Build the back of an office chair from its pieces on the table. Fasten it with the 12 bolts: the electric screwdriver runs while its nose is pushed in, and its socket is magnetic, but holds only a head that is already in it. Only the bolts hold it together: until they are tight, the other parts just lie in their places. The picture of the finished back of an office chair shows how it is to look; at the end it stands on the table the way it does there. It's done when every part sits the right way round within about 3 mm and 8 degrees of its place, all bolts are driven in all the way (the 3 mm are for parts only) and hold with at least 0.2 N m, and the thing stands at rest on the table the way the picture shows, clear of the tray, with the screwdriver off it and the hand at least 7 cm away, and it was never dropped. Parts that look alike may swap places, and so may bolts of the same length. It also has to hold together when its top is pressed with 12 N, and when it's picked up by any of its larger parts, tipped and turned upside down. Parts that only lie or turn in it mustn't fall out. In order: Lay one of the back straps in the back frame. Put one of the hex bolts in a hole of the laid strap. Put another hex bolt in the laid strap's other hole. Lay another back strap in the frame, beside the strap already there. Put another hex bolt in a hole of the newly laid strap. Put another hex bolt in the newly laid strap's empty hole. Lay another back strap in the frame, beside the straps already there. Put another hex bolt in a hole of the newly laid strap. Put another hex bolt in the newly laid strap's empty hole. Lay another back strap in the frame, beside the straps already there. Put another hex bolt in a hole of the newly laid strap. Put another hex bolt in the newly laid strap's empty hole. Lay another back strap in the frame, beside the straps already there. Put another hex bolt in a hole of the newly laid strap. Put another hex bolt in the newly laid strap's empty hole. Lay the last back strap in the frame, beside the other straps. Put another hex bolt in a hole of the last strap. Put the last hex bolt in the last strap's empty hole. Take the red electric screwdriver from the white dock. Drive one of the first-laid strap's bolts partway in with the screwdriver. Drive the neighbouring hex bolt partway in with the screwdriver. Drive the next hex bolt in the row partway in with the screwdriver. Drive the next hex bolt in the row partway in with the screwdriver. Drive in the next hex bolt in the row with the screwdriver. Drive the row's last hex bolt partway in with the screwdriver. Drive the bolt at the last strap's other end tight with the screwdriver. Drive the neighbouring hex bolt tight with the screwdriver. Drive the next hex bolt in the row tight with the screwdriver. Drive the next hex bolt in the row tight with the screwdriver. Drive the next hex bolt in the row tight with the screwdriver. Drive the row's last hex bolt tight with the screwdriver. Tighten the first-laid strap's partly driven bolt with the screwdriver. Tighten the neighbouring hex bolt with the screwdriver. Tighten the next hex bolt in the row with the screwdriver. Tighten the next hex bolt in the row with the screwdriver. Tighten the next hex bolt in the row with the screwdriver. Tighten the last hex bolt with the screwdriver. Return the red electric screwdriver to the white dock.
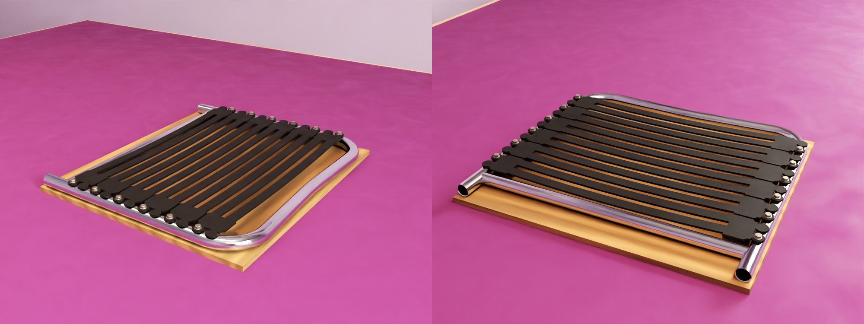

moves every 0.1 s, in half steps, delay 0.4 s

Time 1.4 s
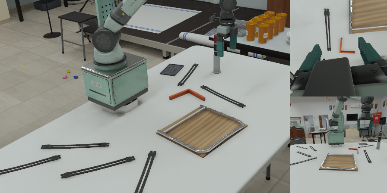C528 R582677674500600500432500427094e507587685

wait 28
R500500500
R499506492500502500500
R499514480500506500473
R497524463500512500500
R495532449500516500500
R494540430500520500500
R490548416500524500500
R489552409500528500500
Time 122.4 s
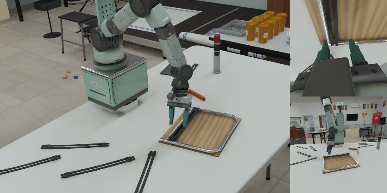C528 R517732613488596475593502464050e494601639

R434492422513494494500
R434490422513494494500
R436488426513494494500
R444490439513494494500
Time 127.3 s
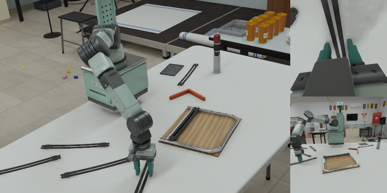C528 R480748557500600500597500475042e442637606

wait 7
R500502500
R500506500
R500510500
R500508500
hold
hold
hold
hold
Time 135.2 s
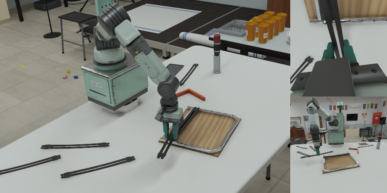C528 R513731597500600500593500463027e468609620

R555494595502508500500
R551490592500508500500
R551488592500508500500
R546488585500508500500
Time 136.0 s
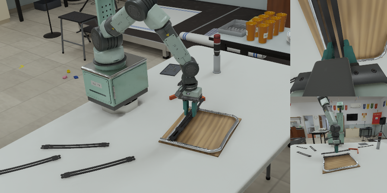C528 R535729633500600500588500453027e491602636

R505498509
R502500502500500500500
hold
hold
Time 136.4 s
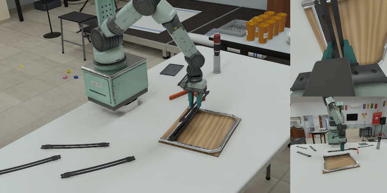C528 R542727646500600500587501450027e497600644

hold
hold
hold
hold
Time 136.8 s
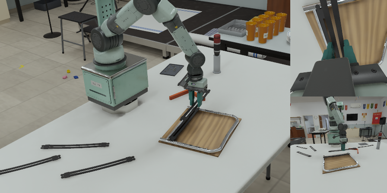C528 R542727647500600500586500450027e497600644

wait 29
R498502498
R495506491
R490514482
R486522474
R481532465
R477540460
R477542460
R480540467
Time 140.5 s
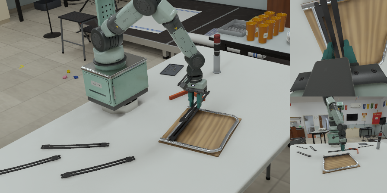C528 R541729644500600500586500450027e497602642

R485532476
R492524487
R497518495
R500514500
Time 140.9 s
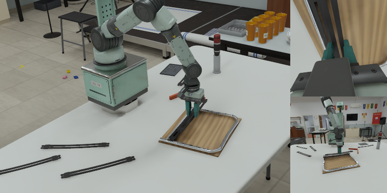C528 R536737636500600500586500450027e497608636

R500508498
hold
R500500500
hold
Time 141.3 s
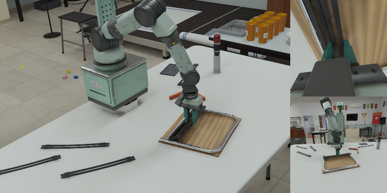C528 R535742634500600500586500450027e498611635

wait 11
R500502500
R502508498
R502512498
hold
R500504500
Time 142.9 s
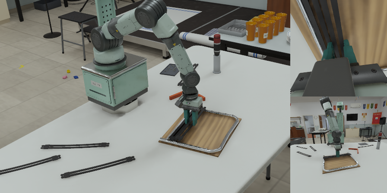C528 R535743634500600500586500450027e498611635

hold
hold
hold
R500498500500500500514
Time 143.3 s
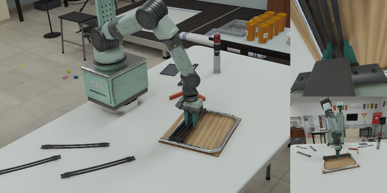C528 R535745633500600500586500450027e499613635

R500498500500500500506
hold
hold
hold
hold
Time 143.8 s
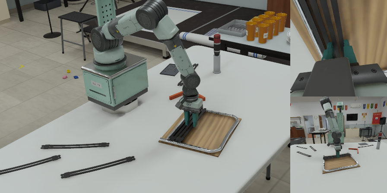C528 R535745633500600500586500450028e499613635

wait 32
R500496500
R499490504
R502482514500494500500
R506478529500490500500
R511476550500482500500
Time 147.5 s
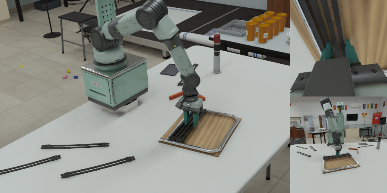C528 R535745633500600500586500450033e499612635

R514476569500476500480
R516480585500470500500
R518486598500466500500
R516490601500466500500
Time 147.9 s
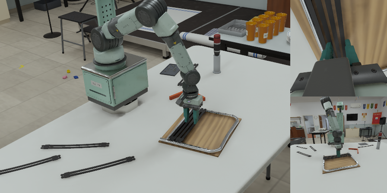C528 R535741637500600500588500453033e499610637

R517492605500466500500
R518496604500466500500
R518498604500466500500
R513498605500466500500
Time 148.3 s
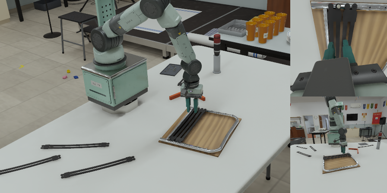C528 R539737656500600500597500475013e507604650

R511496605500468500500
R509498608502466500500
R509500606502466500500
R508502602500468500500
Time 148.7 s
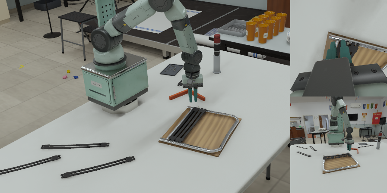C528 R543736678500600500600500500013e514603665

R505502604500468500500
R501500605500468500500
R501498603500468500500
R501500609502466500500
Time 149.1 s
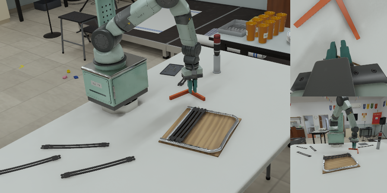C528 R544736698500600500598500521013e518603674

R499502609502468502500
R495500604504468503500
R493500604507468505500
R489500604511468510500
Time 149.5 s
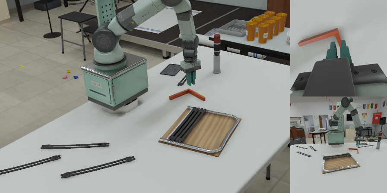C528 R545736720500600500590500544013e523606687

R485500605514468514500
R481500606520468519500
R477502606521468523500
R473502603520470527500
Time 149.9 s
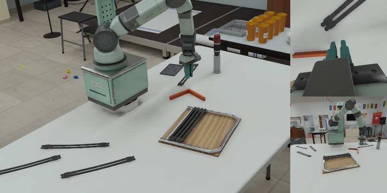C528 R544736745496600503575501566013e528614698

R471502607518468529500
R469504607518468529500
R467508604516468531500e509604562
R468512598514470530500
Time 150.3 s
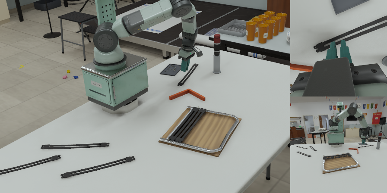C528 R540736765483598512560501580013e532625699

R469514592512470528500
R471516577508474525500
R475520561507480521500
R484520540504488513500
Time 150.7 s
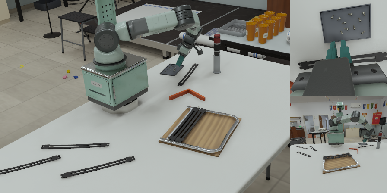C528 R534737787459589517539501592013e536645709

R491518521503494507500
R497512508
R500510502500500500500
hold
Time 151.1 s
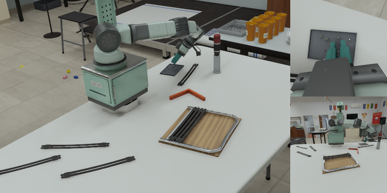C528 R527741804438578512519500598013e530665730

hold
R502500500
hold
hold
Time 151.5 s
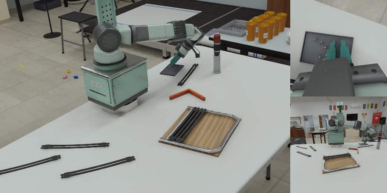C528 R526743806437577511518500598013e529667732

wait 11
R500508500
R502518500
R502520500
hold
hold
hold
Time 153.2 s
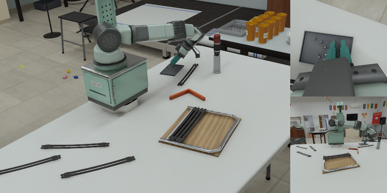C528 R527744806437577511518500598013e529668733

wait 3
R500502500
R500504500
hold
hold
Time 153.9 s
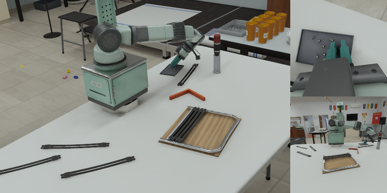C528 R527746806437577511518500598013e528669733

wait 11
R500502500500500500494
hold
hold
hold
hold
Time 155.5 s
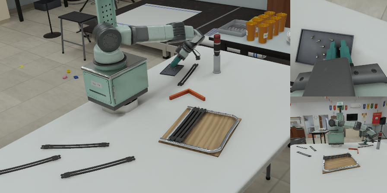C528 R527747806437577511518500598013e528669733

R500502500500500500497
hold
hold
hold
